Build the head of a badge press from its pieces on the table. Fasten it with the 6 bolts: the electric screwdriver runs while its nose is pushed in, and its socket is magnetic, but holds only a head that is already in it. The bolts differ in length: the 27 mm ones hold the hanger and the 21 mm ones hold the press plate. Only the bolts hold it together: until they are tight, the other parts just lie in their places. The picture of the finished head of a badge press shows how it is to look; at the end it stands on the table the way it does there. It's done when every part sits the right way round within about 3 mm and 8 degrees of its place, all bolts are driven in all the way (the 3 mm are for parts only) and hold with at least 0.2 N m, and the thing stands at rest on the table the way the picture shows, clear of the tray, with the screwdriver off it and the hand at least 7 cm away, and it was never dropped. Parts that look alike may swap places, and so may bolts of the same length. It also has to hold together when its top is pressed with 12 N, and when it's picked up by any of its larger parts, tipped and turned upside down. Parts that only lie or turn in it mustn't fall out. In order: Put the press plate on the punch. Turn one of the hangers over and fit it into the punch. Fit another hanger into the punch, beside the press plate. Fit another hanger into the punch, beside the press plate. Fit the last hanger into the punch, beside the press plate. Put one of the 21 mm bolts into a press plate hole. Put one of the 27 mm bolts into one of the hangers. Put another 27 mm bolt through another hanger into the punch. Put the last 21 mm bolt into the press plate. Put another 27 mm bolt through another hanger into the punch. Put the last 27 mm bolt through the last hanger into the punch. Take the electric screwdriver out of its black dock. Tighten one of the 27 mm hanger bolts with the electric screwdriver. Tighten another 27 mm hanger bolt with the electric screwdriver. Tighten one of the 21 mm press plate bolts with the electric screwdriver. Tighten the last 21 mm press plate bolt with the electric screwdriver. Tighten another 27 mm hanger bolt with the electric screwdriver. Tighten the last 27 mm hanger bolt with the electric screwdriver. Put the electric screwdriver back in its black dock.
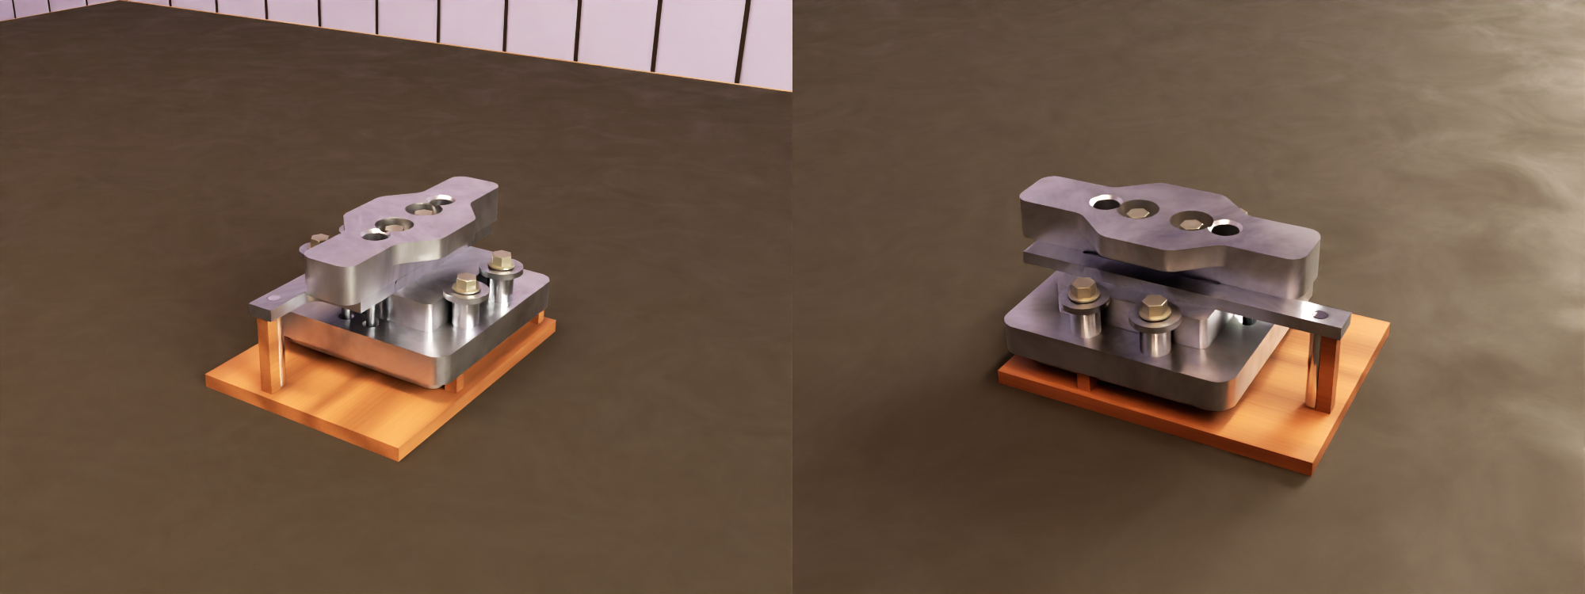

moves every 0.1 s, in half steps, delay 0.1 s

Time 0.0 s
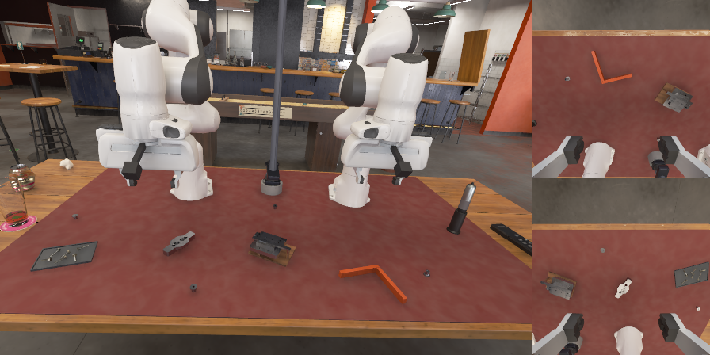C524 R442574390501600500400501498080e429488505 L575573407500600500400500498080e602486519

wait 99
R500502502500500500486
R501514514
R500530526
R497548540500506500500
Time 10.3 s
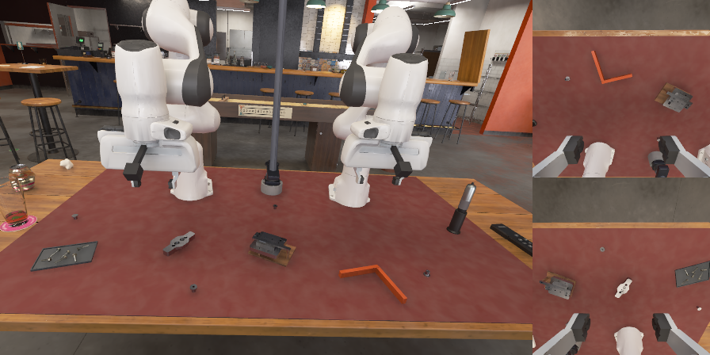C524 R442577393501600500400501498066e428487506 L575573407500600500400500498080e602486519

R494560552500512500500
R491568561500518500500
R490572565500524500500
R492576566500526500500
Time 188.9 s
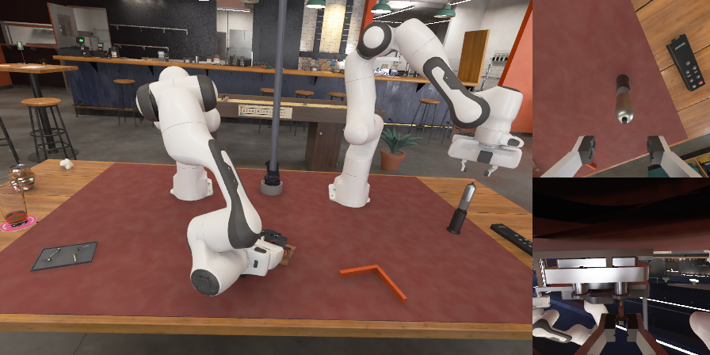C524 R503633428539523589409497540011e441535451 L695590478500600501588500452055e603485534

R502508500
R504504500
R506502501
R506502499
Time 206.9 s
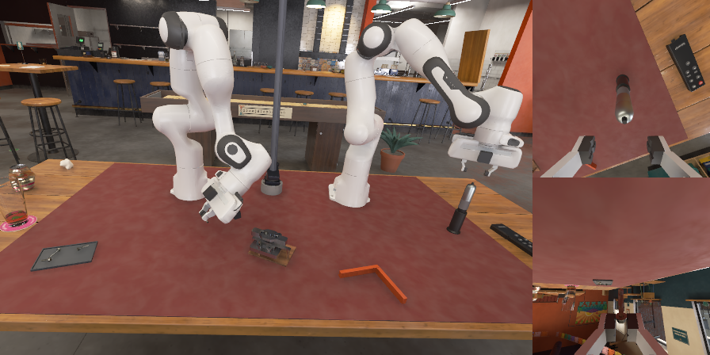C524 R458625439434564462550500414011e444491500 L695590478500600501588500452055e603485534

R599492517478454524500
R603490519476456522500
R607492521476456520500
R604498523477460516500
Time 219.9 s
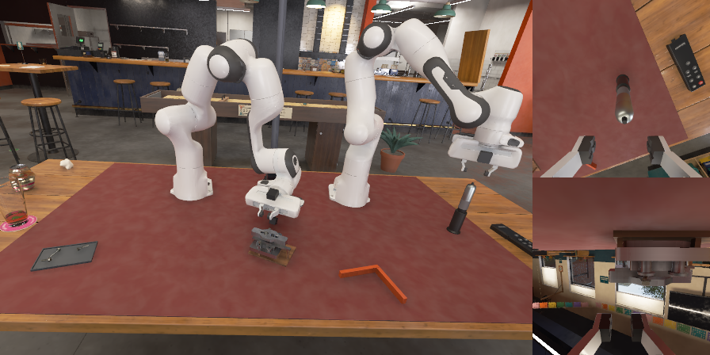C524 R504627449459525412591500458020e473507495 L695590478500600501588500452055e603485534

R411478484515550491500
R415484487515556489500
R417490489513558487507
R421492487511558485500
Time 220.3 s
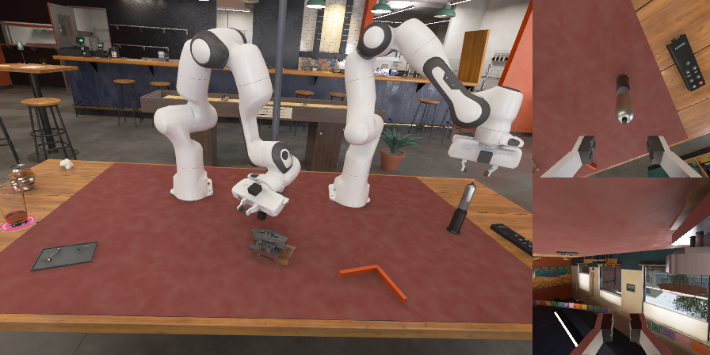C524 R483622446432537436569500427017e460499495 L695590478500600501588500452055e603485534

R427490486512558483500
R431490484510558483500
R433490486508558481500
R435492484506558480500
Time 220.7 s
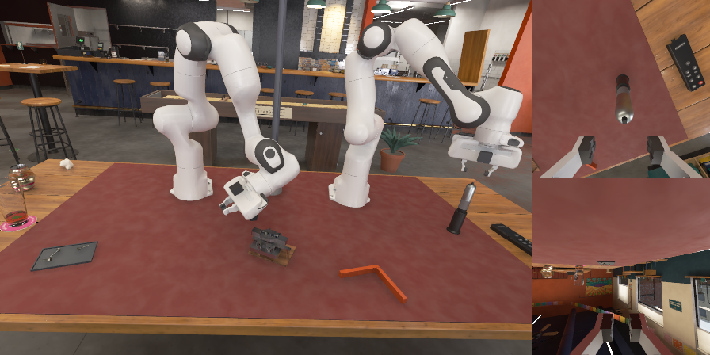C524 R470620444419548467538500407017e454496495 L695590478500600501588500452055e603485534

R439494483504558480500
R441496483502560480500
R443494485500560480500
R441496489498560480500
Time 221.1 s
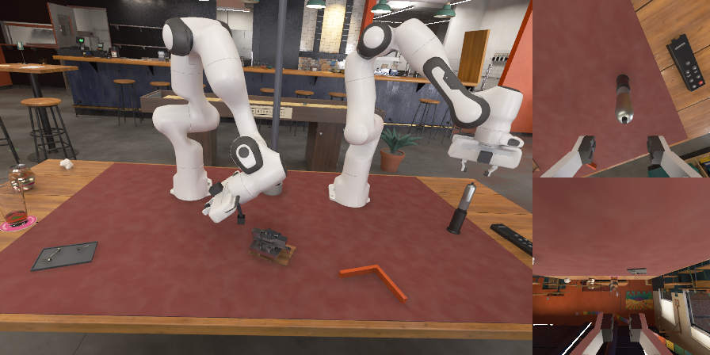C524 R456619441420560504495500400017e446494493 L695590478500600501588500452055e603485534

R439500489494560481500
R439502489492560481500
R443500487490560481500
R443498485487560483500
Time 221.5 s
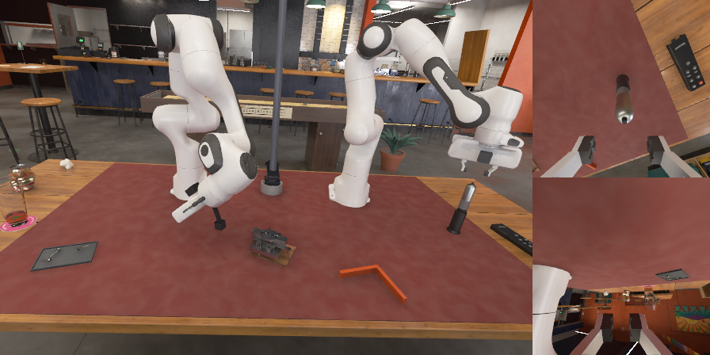C524 R442619438442573536447500415017e437493493 L695590478500600501588500452055e603485534

R441500485485562485500
R439500485485562487500
R441498483483564486500
R441500481481564490500
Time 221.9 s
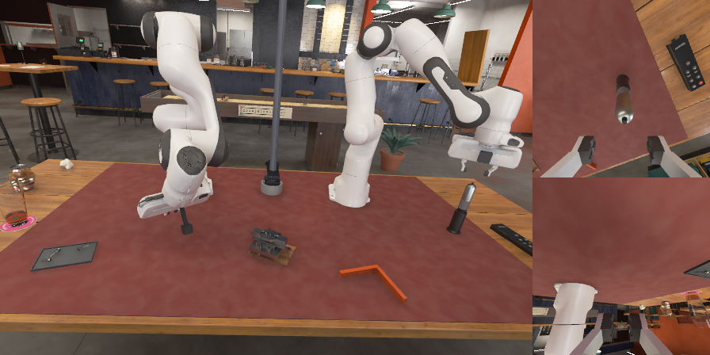C524 R432619435467581548418500443017e432492493 L695590478500600501588500452055e603485534

R437502481479564492500
R435502480476566494500
R432502476476566498500
R434504476478566502500
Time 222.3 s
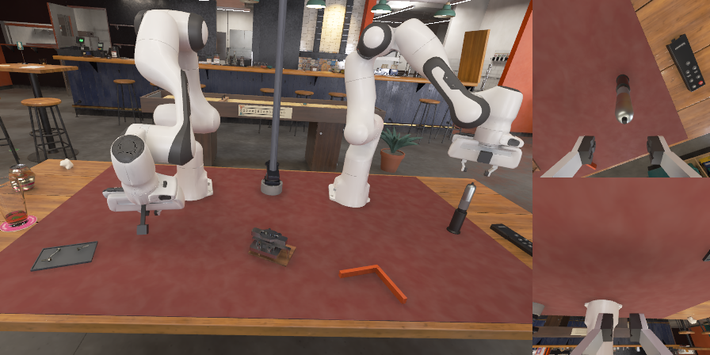C524 R419619431495590544401500489017e425491495 L695590478500600501588500452055e603485534

R434506476478568504500
R434506474475568506500
R432506474477568510500
R428508476479570512500
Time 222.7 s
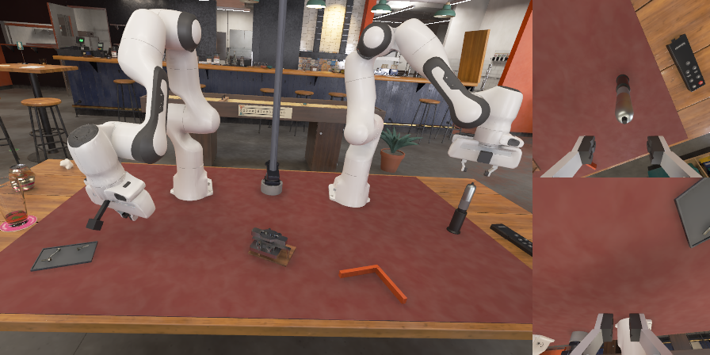C524 R405620425511596526408500540017e421490497 L695590478500600501588500452055e603485534

R420510477481570516500
R416514475482570519500
R416520473486570521500
R410524472488570523500
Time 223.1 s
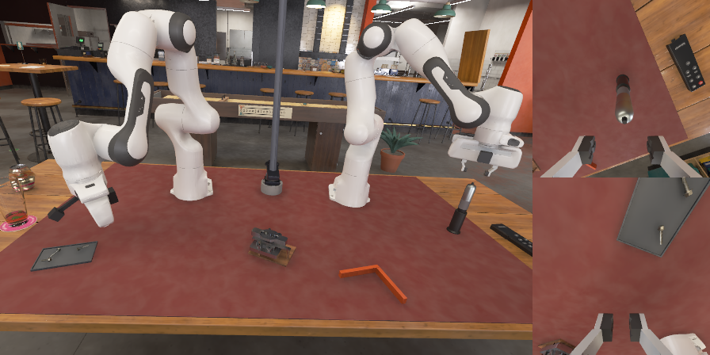C524 R388622420509599507441500581017e418491495 L695590478500600501588500452055e603485534

R402524471492570523500
R398526471494564522500
R400532475496552520500
R410540476499534516500
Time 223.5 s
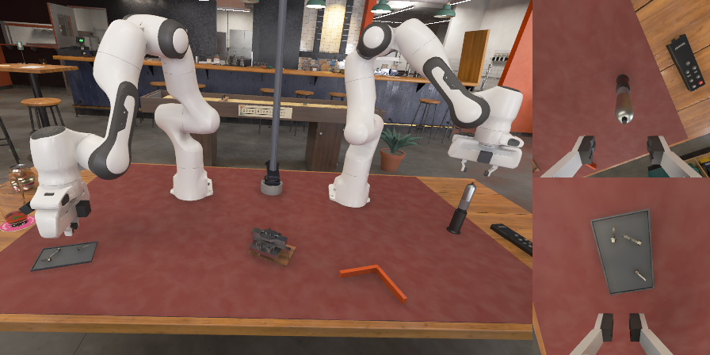C524 R364628413493600500495500600017e414499481 L695590478500600501588500452055e603485534

R424548475
R447548481
R473544492
R492530497
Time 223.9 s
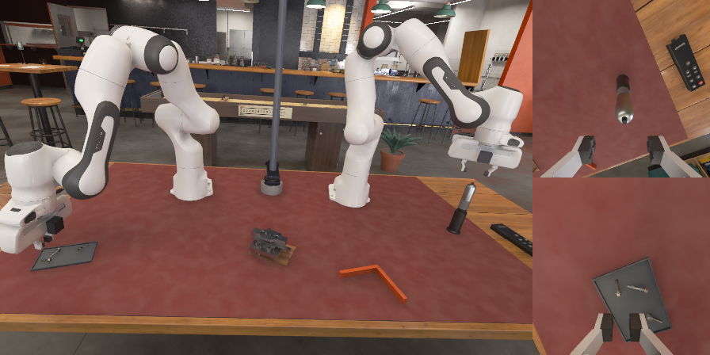C524 R349638409488599501506500600017e409508471 L695590478500600501588500452055e603485534

hold
R502502498
R502500500500500500500
hold
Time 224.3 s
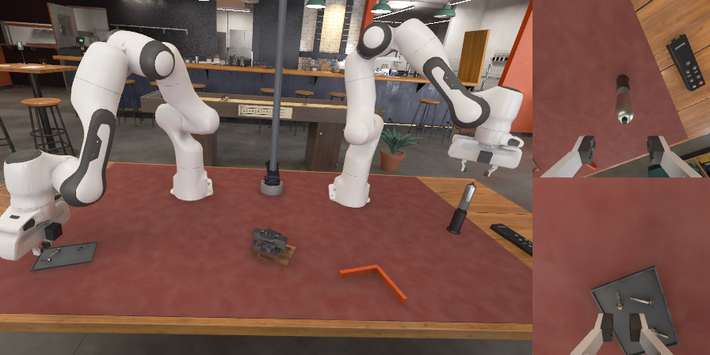C524 R349641409488599501505500600017e409509470 L694590478500600501588500452055e603485534

R500500500
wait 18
R502504498
R512514497
R520524496
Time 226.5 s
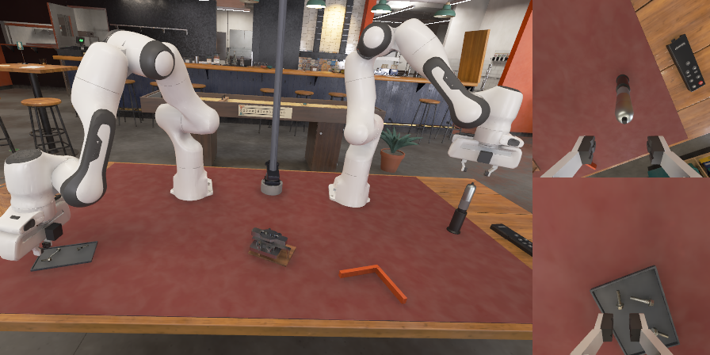C524 R349641409488599501505500600017e409509470 L695590478500600501588500452055e603485534

R518528498500498500500
R510526501
R504520500
R502514500
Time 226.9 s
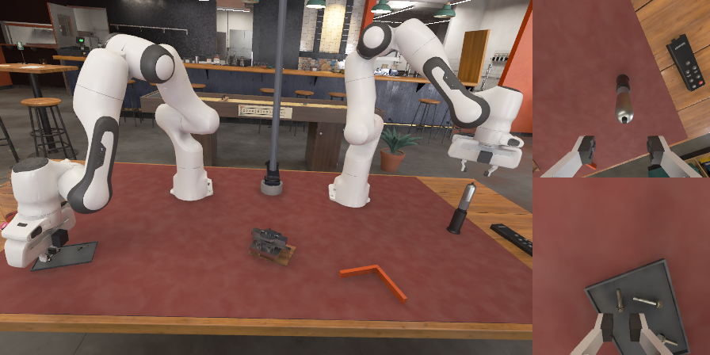C524 R353647409488599501505500600017e409512467 L694590478500600501588500452055e603485534

R500512500
R498510500
R500508500
R500504498
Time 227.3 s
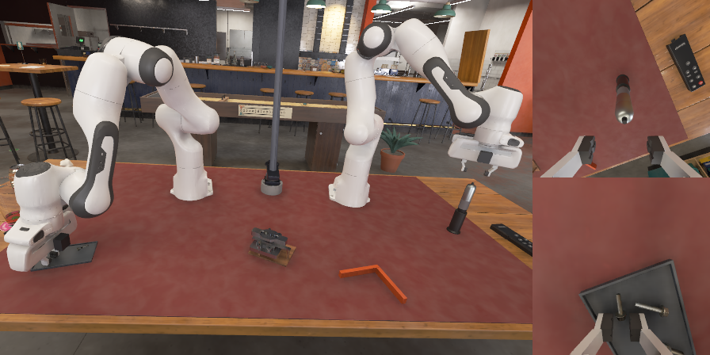C524 R353649408488599501505500600017e408514466 L695590478500600501588500452055e603485534

R502504498
hold
hold
R500500500500500500490
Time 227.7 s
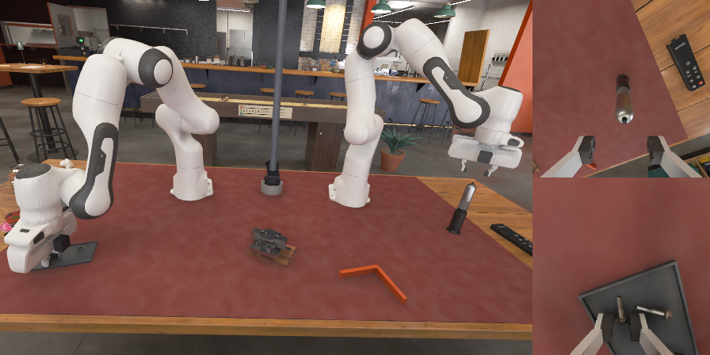C524 R353650408488599501505500600017e408514466 L695590478500600501588500452055e603485534

hold
hold
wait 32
R500498500
R500488500
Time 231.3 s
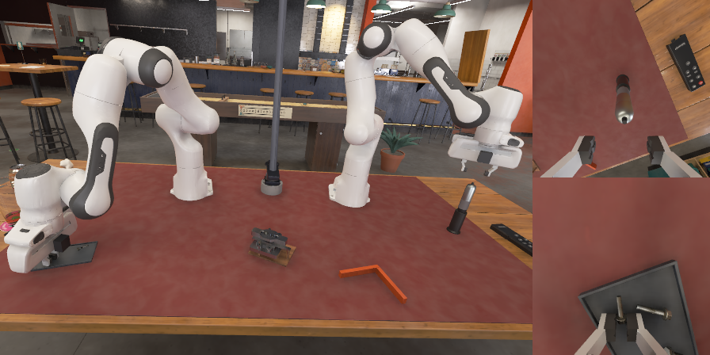C524 R353650408488599501505500600011e408514466 L695590478500600501588500452055e603485534

R504474500
R518460504
R534452507
R559454509500494502500
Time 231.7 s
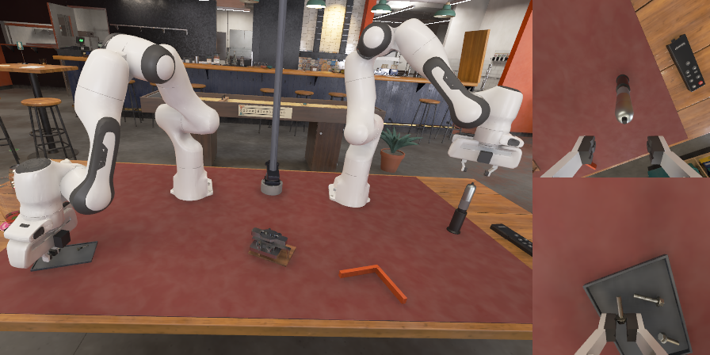C524 R355643409488599500505500600011e412508470 L695590478500600501588500452055e603485534

R581462513502486504500
R595472516501470510500
R599478517503454514500
R603482515504442518500
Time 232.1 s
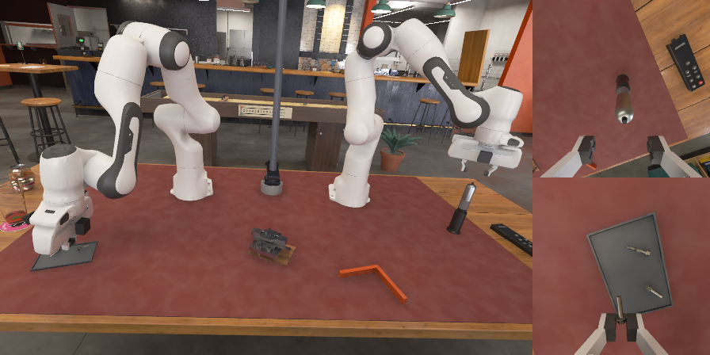C524 R373636412483598498489500599011e422500478 L694590478500600501588500452055e603485534

R603482513504438522500
R603482511508436525500
R602482509510434527500
R597486510514432529500e567492534
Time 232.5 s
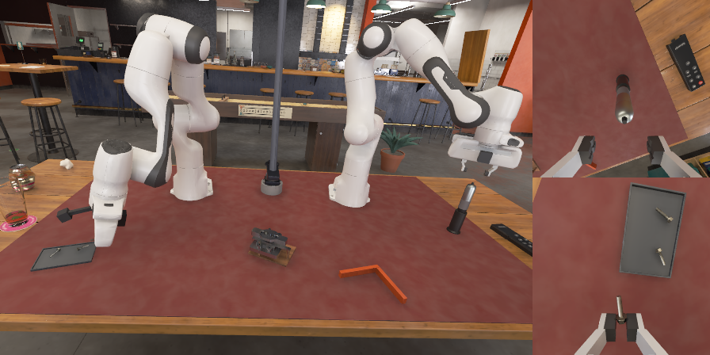C524 R395631415469595490445490583011e437496486 L695590478500600500588500452055e603485535

R593488514516434529500
R591488516519434532500
R589486516521436534500
R587486516523438534500
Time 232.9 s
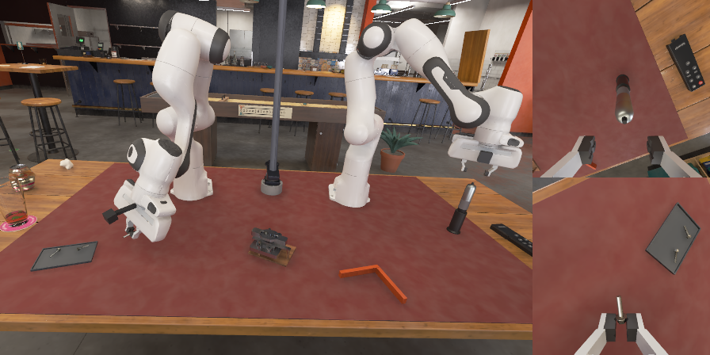C524 R414628418455587482417466545011e448494494 L695590478500600500588500452055e603485534

R587486516525440536500
R587488516527442536500
R587490514529444539500
R587492514531446539500
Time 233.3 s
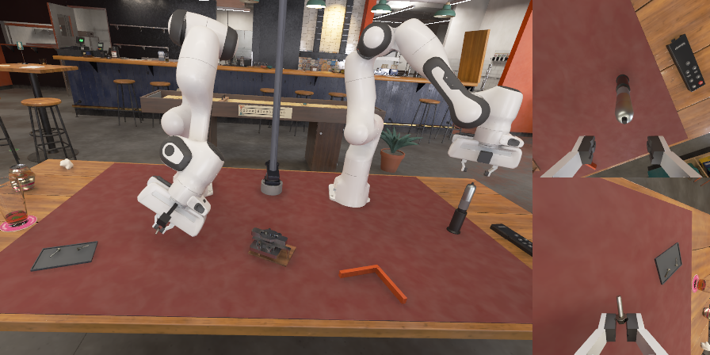C524 R433626421442577475420440498011e452493501 L695590478500600501588500452055e603485534

R587492512533448541500
R589490512535452541500
R591490516538454543500
R593486518540456544500e554522523
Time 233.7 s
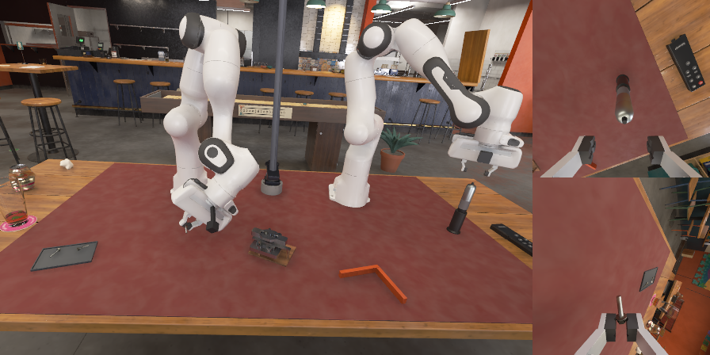C524 R449624423432567469446426459011e458495504 L694590478500600501588500452055e603485534

R591486518540458546500
R593490518540460546500
R595494520542464548500
R599492519544468548500
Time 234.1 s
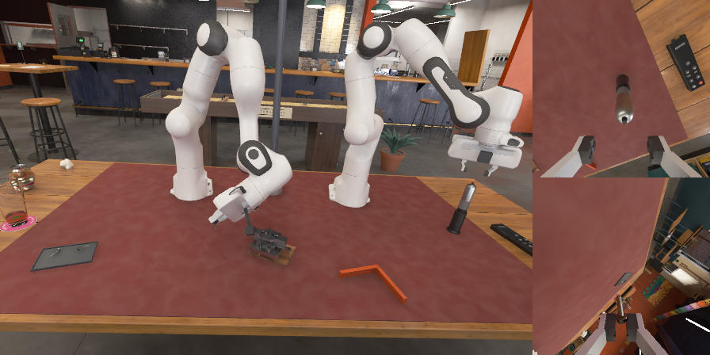C524 R468621427423553464490434426011e470500508 L695590478500600501588500452055e603485534

R601490515544470546500
R601494515542474544500
R601500515539478541500e561558513
R601502517531482535500
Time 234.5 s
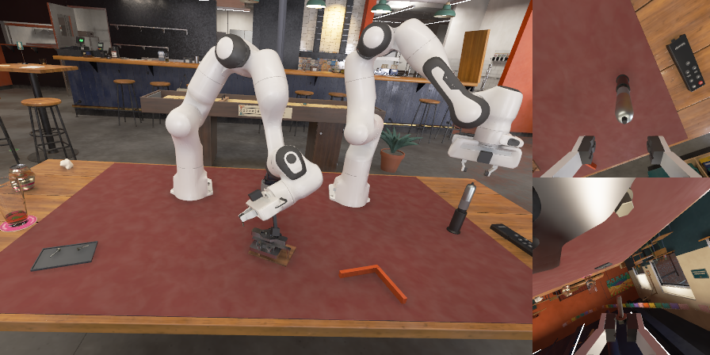C524 R493619432415536461530470409011e485512511 L695590478500600501588500452055e603485534

R601504519526486528500
R593510516515492515500
R578520509503498506500
R546528502
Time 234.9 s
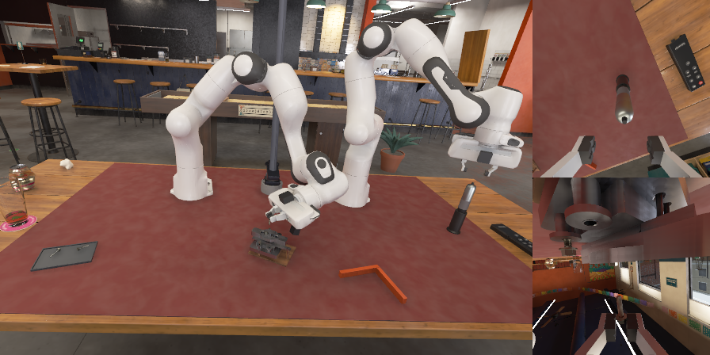C524 R511620436414529459541492409011e493521512 L694590478500600501588500452055e603485534

R518534498
R502522496
R498508496
hold
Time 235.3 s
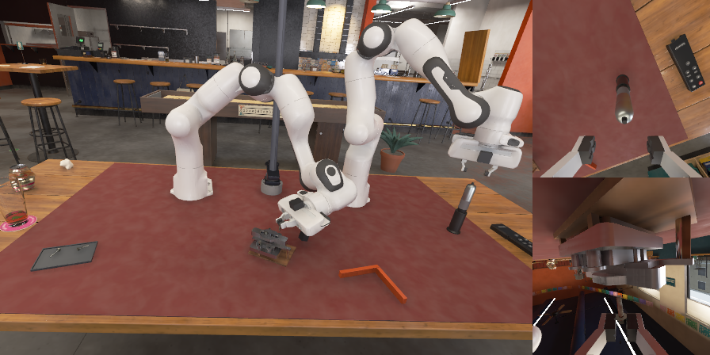C524 R517626436413527459540491409011e497529512 L695590478500600501588500452055e603485534

hold
hold
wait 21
R490502495
R477502488498500500500
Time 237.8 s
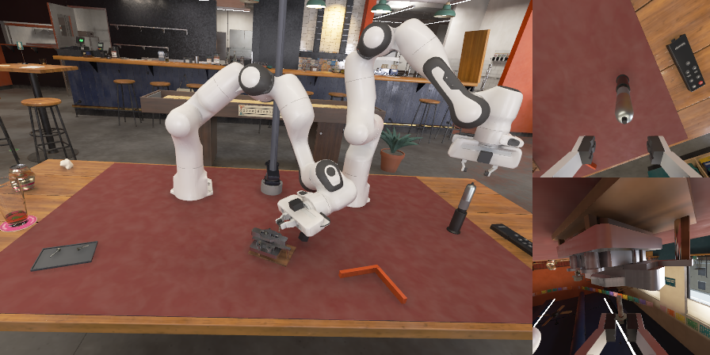C524 R517626436413528459540491409011e497528512 L695590478500600501588500452055e603485534

R471504485
R477506490e498496502
R486508495
R496510498
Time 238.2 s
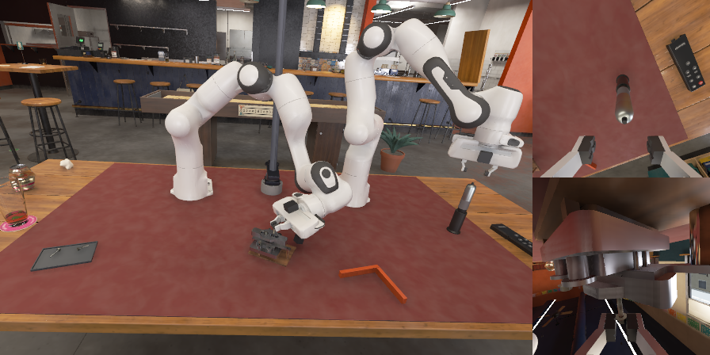C524 R513627433413528459540490409011e496527511 L695590478500600501588500452055e603485534

R500510498
R502510500
R502508500
R502504498
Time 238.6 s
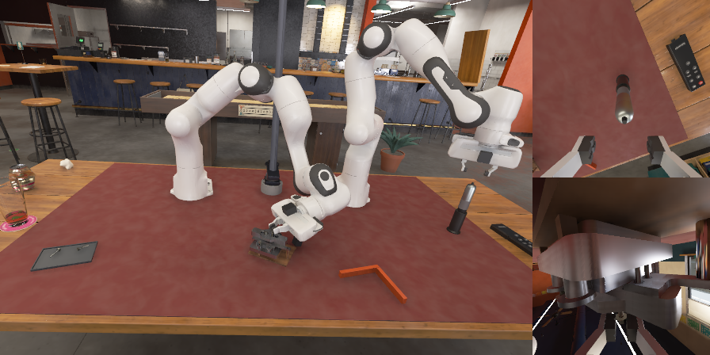C524 R512629433413527458540490409011e497529511 L694590478500600501588500452055e603485534

R500502498
hold
R502502500
R504502502
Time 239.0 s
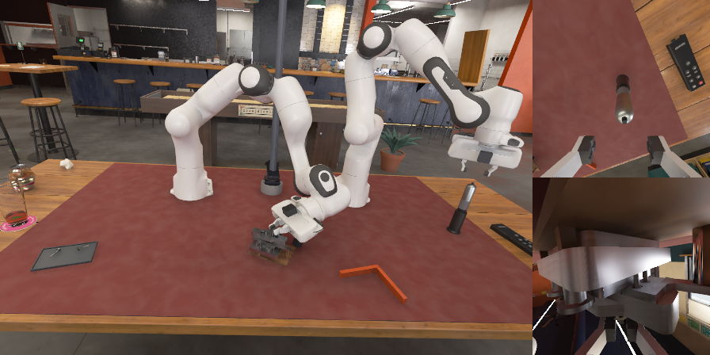C524 R512630433413528458540490409011e497529511 L695590478500600501588500452055e603485534

R500502502
hold
R496502500
hold
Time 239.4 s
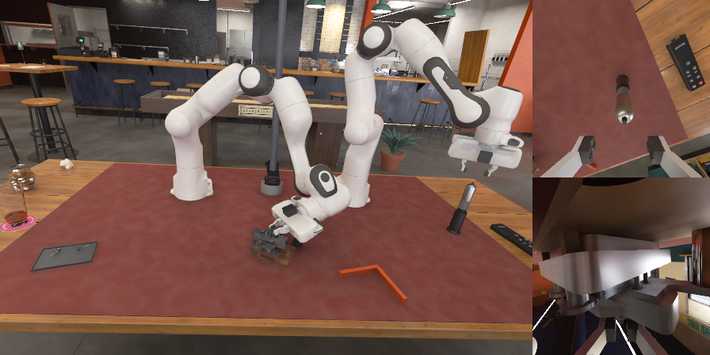C524 R512630433413528458540490409011e497529511 L695590478500600501588500452055e603485534

R498504500
hold
R500502498
hold
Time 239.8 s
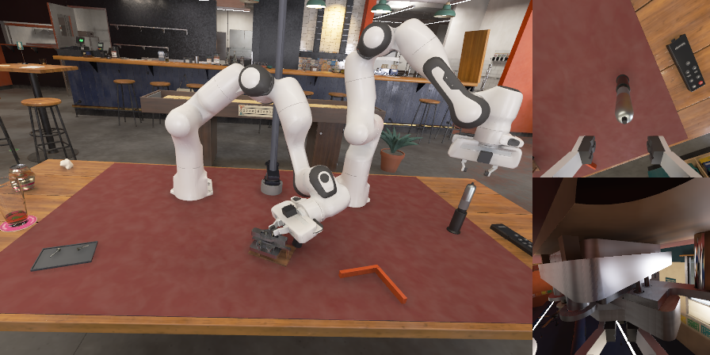C524 R512630433413528458540490409011e498530511 L695590478500600501588500452055e603485534

hold
hold
hold
hold
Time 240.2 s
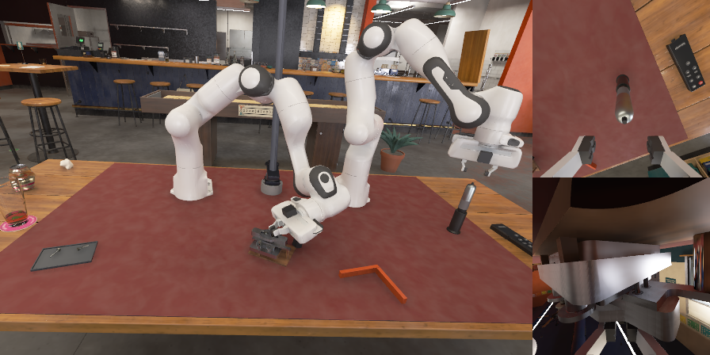C524 R512631432413528459540490409011e498530510 L695590478500600501588500452055e603485534

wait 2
R500502500
R498504500
R498504500
hold
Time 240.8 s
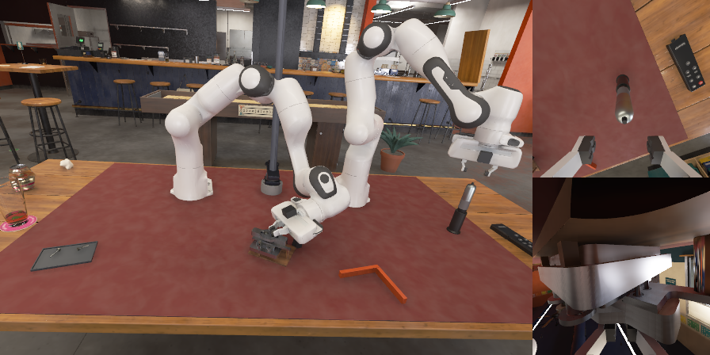C524 R512631433413528458540490409011e498530510 L695590478500600501588500452055e603485534

R500502500
hold
hold
hold
hold
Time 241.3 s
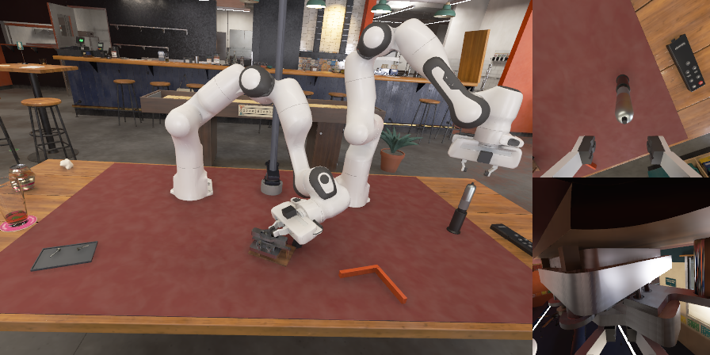C524 R512631433413528458540490409011e498530510 L695590478500600501588500452055e603485534

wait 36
R500500500500500500514
R500500500500500500504
hold
R504496502
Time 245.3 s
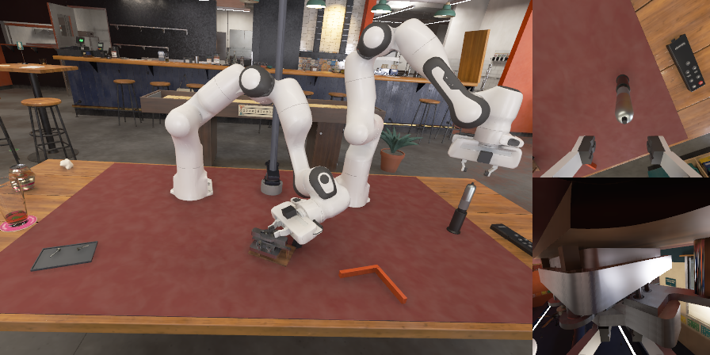C524 R512631433413528458540490409015e498530510 L695590478500600501588500452055e603485534

R512490505
R519484508
R525480510
R508474499
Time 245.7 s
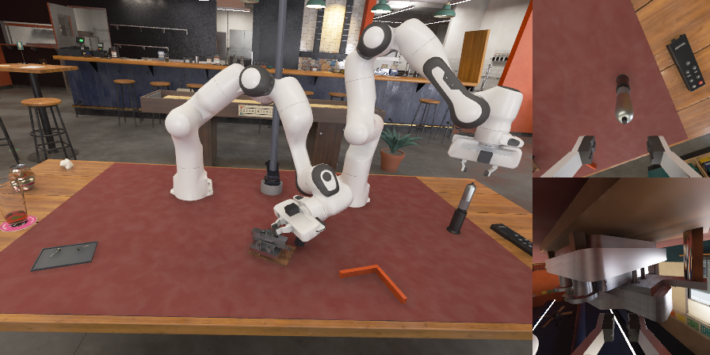C524 R515629434413528459540490409015e498530511 L695590478500600501588500452055e603485534

R476468478500500500505
R441466463502500498500
R423470461506500495500
R413476464513498489500
